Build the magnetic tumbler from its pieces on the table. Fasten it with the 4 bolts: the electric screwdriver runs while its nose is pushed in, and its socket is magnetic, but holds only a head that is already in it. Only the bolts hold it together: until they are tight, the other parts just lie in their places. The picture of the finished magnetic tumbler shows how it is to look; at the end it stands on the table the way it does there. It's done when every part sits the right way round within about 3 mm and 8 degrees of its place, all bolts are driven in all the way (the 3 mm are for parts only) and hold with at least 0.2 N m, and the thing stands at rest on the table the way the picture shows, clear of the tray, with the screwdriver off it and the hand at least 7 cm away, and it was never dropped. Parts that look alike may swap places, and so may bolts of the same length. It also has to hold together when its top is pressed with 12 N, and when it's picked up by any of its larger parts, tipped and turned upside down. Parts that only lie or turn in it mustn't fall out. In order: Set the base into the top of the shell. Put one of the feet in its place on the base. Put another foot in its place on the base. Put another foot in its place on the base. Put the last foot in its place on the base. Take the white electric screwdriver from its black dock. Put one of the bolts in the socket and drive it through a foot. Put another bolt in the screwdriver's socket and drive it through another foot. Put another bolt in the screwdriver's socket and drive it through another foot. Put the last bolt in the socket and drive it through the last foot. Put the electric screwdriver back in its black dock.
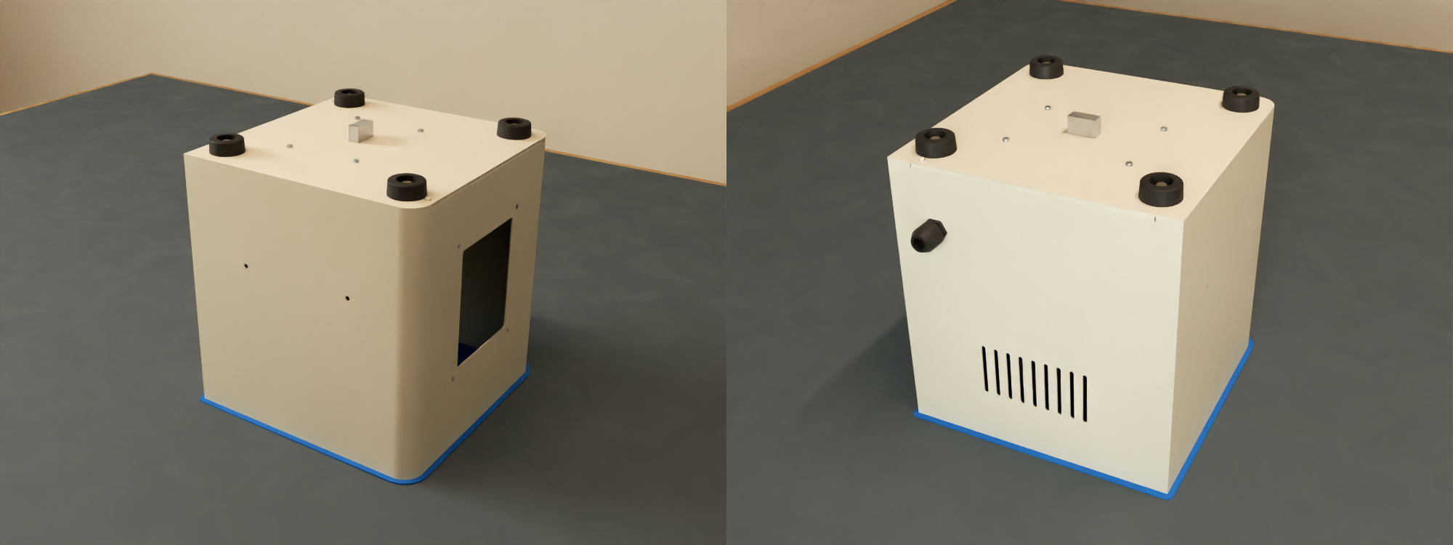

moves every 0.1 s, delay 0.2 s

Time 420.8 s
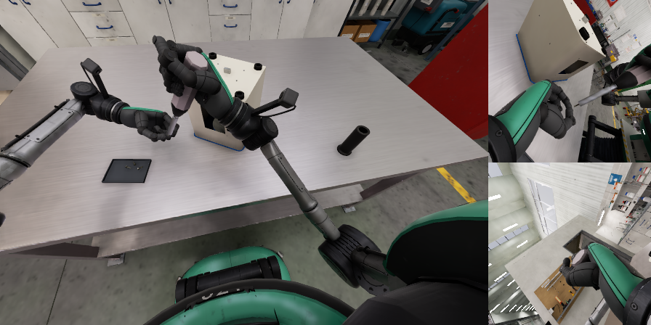C557 R470528308425454453470461587000t536560605i520536572m505536572r491532570l478530568e564599256 L455583319563518425432467435000t518459606i519448607m507456566r490458559l479459553e400561256

Ri501507481
Rt500511494
hold
hold
hold
hold
Rt499512493
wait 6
Rt498512492
hold
hold
Rm501505479
hold
Rt499511494
hold
Rm500505479
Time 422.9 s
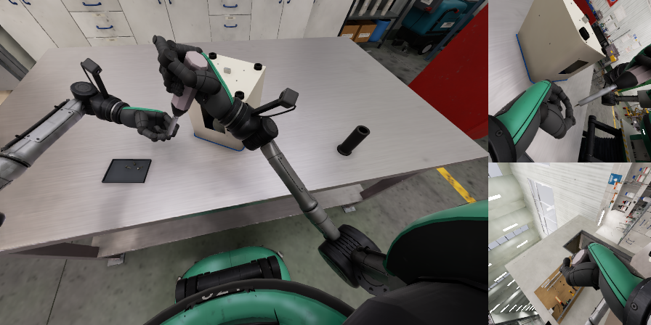C557 R470528308425454453470461587000t535560605i520536572m506536572r491532570l478530568e564599256 L455583319563518425432467435000t518459606i519448607m507456566r490458559l479459553e400561256

Rr499507477
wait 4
R500496499 Lt500499499i500500499m499500502r500500501l500500501
R501491499 Lt500503500i500496500m499501505r500502503l501501502
R503483501500500498500 L500499500t500507501i499492501m500500505r500500504l501502503
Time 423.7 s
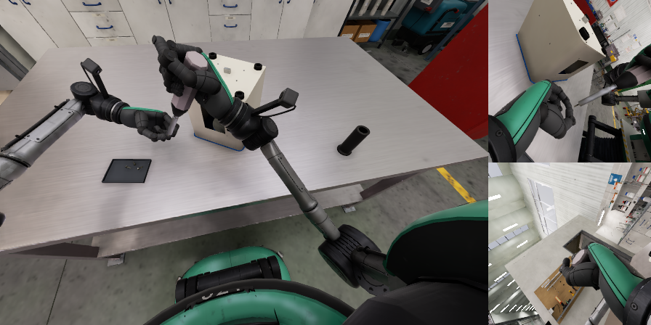C557 R470528308425454453470461587000t535560605i520536572m506536572r491532570l478530568e564599256 L455583319563518425432467435000t518459606i519448607m507456566r490458559l479459554e400561256

R505475503500500496500r500507477 L499498500t500508501m500499504r500499504l500502503
R510465507500501495500i500507481 L501493499500498501500m500500502r500499503l500501503
R516459512499501493500 L504485497501495502500m500500502r500500502
R522457516499501492500 L511477492502491503500i500499500m500500502l500500502
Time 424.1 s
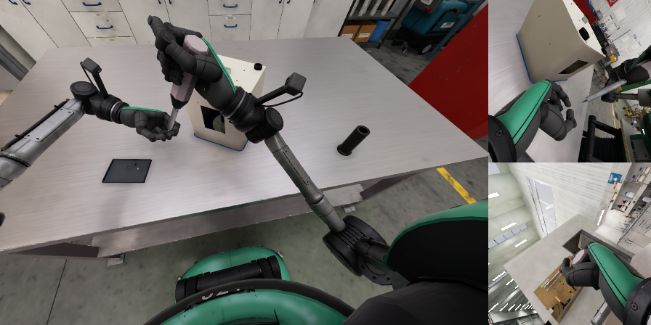C557 R472518310422457453468463587000t535560605i520536572m506536572r491532570l478530568e572593267 L455582319564518425433466434003t518466606i518440608m506456572r490458564l479461557e399561255

R527459520499502491500 L517469487503486504500m500500502r500501501
R531463524499502491500e549441527 L525464488503482506500
R533467527499501491500 L532459493504479507500r500501501
R533471531498501491500i501507481 L536459503504477507500
